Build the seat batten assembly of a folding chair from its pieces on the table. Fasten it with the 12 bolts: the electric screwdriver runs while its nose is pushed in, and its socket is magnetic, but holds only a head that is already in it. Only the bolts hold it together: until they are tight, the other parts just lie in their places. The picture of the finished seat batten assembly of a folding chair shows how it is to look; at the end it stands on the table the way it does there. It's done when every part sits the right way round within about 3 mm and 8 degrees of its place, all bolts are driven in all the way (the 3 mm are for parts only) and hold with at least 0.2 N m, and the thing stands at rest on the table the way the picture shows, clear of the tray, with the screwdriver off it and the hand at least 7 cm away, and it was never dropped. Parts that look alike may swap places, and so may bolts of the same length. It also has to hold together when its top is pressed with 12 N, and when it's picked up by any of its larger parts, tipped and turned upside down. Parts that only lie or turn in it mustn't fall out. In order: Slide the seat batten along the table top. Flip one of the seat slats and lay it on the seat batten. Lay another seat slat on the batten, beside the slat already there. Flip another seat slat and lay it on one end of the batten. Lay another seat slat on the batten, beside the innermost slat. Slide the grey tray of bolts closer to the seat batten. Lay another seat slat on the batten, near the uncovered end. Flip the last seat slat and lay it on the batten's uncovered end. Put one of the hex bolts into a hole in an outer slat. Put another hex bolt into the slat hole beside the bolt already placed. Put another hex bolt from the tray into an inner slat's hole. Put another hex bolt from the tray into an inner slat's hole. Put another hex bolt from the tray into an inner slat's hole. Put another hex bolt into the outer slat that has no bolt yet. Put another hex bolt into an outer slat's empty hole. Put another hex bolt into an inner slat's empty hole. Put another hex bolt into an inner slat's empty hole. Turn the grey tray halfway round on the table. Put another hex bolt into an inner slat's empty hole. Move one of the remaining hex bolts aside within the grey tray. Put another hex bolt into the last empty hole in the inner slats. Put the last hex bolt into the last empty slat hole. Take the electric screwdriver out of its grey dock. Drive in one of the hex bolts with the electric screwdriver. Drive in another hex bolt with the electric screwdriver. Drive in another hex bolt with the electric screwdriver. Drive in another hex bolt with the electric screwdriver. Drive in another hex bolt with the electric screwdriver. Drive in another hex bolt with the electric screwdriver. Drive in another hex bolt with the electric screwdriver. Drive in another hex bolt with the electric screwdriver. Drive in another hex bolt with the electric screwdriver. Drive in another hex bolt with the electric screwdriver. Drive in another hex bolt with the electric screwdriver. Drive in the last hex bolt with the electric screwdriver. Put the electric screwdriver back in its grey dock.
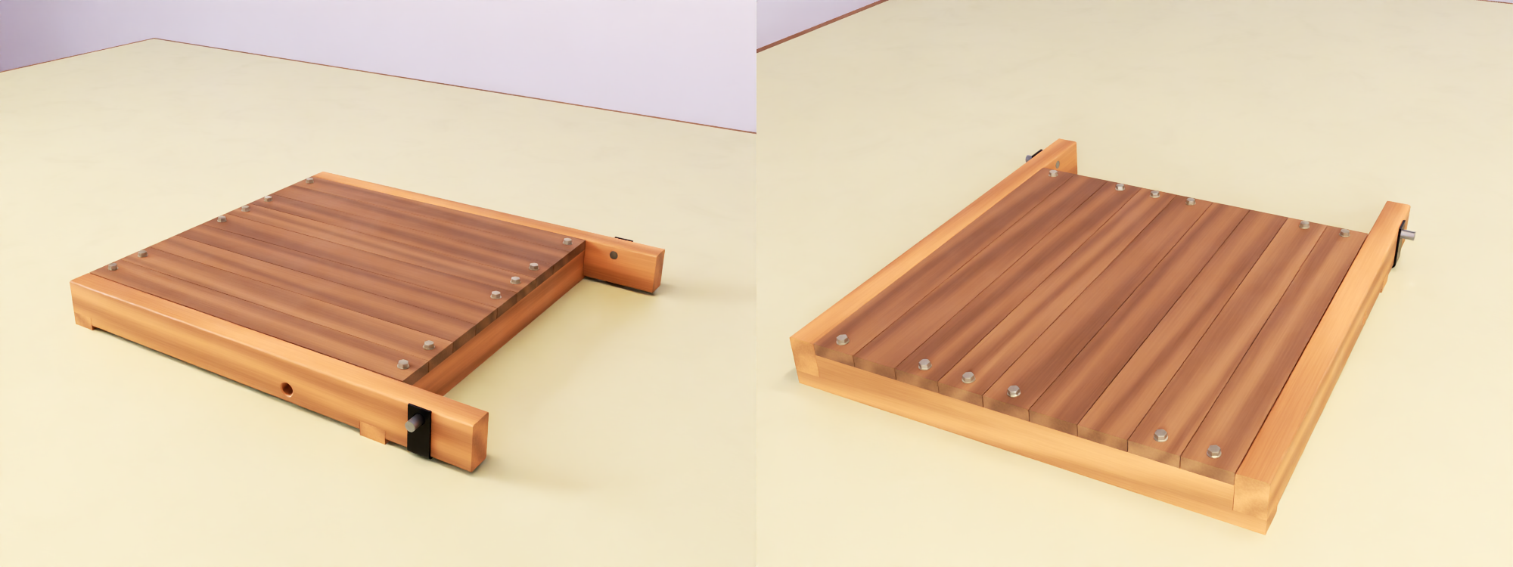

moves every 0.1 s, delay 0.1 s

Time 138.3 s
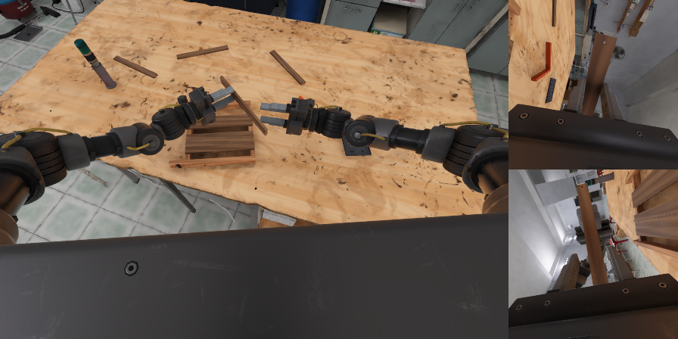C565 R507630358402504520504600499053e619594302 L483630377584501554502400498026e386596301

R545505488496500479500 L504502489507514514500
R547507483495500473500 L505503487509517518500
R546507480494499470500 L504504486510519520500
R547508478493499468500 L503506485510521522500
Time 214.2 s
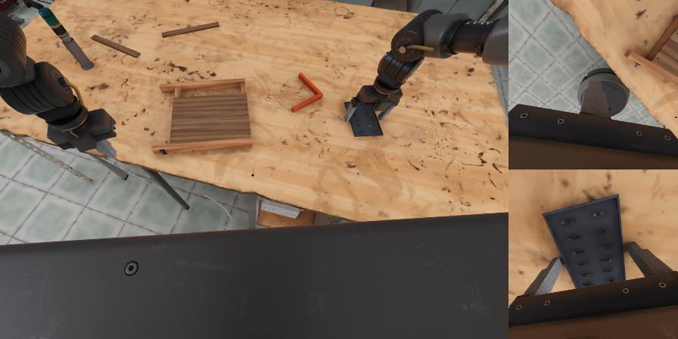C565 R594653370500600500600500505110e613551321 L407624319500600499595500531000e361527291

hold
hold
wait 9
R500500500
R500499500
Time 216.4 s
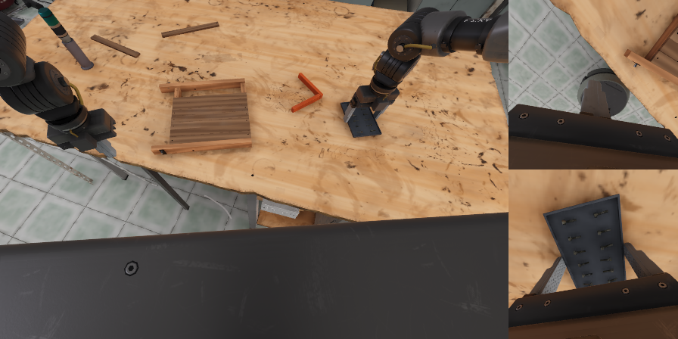C565 R589651368500600499599500516096e612549322 L407624319500600499595500531000e361527291

R478494492500486500500
R475495491500484500500
R472495492500482501500
R470496491500481501500e487494507
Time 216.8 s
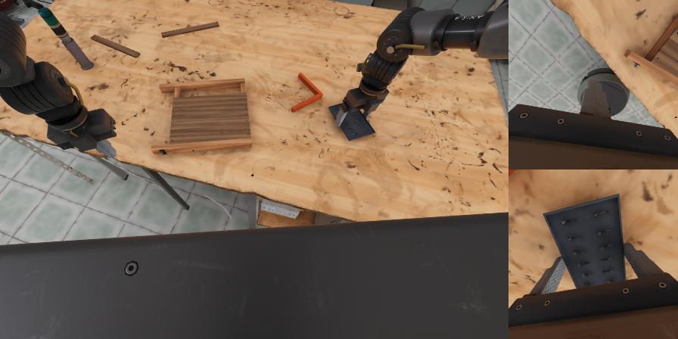C565 R579650365500600500592500538096e609547323 L407624319500600499595500531000e361527291

R470497491500481500500 Le500500500
R470498491501481500500e484496508
R474499491500483500500 Le499504499
R475496493500485501500e486495507
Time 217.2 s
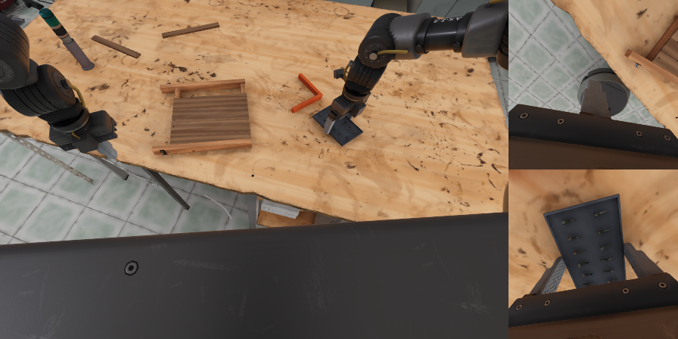C565 R567652362500600500579500562096e603548326 L407626319500600499595500531000e361528292

R480500491500488500500 Le500503499
R482497493501490500500e490496504
R488499492500492500500 Le500503498
R491495497500494501500e493495503
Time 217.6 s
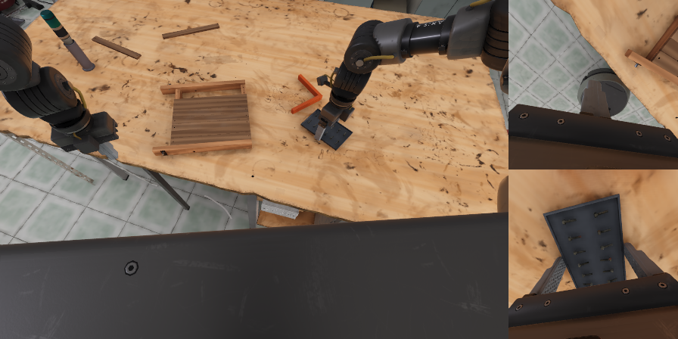C565 R559653359500600500568500573096e599548328 L407627319500600499595500531000e361529292

R495499496499496500500 Le500503498
R496496500e495496502
R498500497500499500500 Le500504498
Re498497501 L500498500
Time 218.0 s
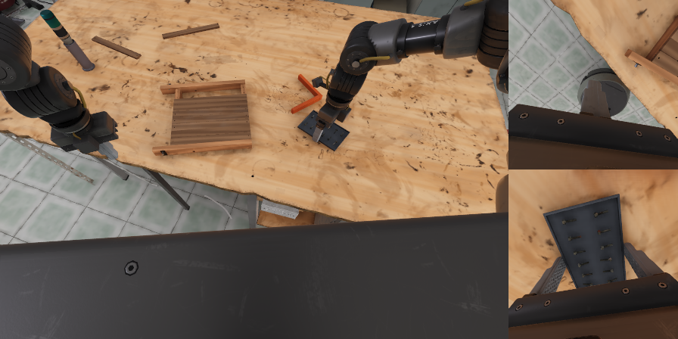C565 R558654358500600499565501576096e598549328 L407627319500600499595500531000e361530292

R500499498
hold
hold
hold
R500497500
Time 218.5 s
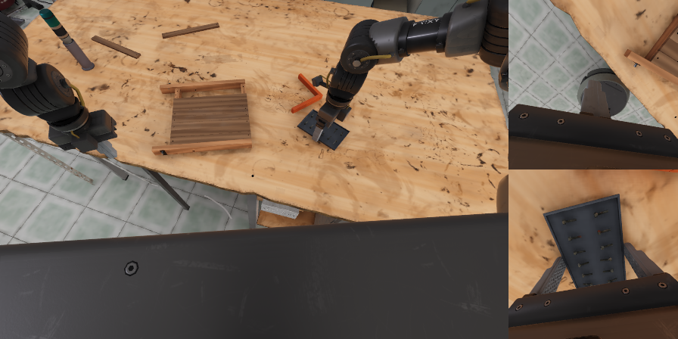C565 R558653358500600500565501576096e598547329 L407625319500600499595500531000e361528291

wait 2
R500498500
R500499500
R500500500
R500500499
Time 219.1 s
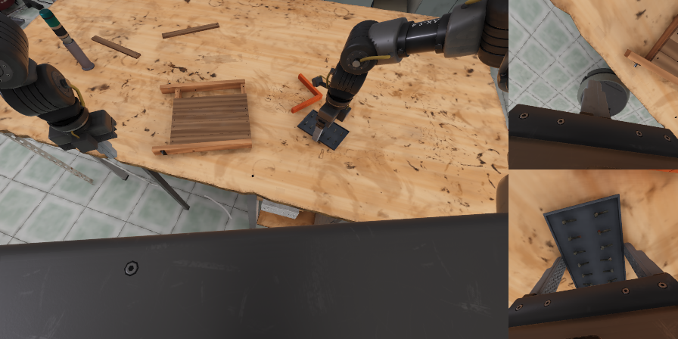C565 R558653359500600500565501576096e598548329 L407625319500600499595500531000e361528291

R500500499
R500500499
R500497499
hold
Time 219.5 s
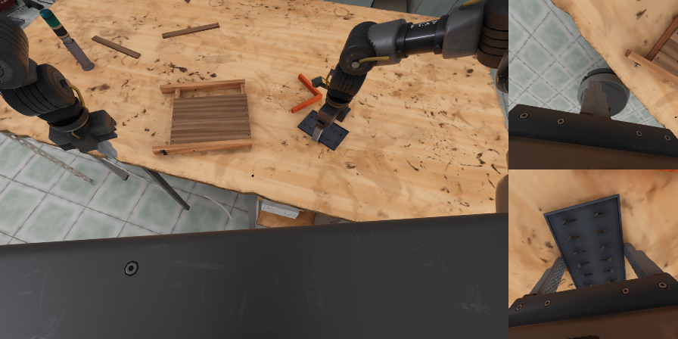C565 R558654359500600500565500576096e598548329 L407625319500600499595500531000e361528292

hold
R500497500500500500500
hold
hold
R500500500500500500514
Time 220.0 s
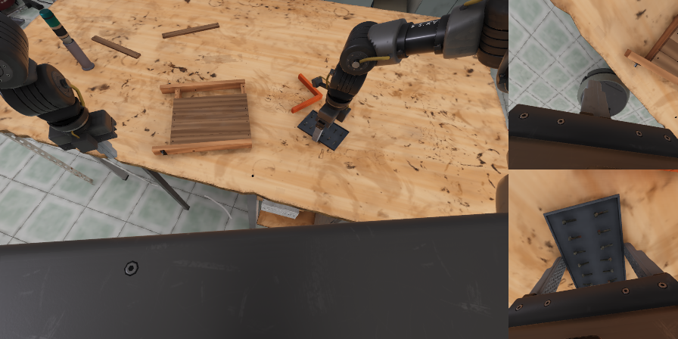C565 R558654359500600500565500576096e598548329 L407625319500600499595500531000e361528291

hold
R500500499
R500500499
hold
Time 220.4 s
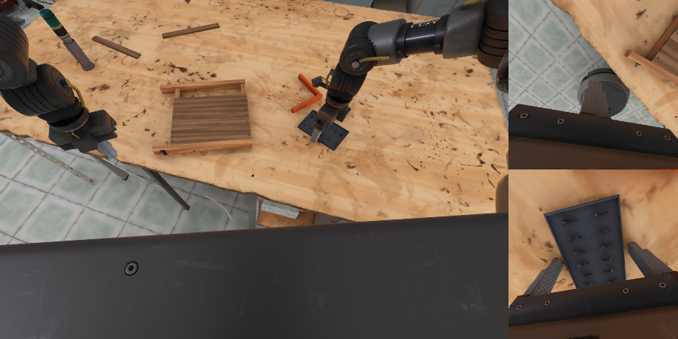C565 R558654359500600500565500576110e598548329 L407625319500600499595500531000e361528292

hold
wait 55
R500499500
R500496500
R501492499
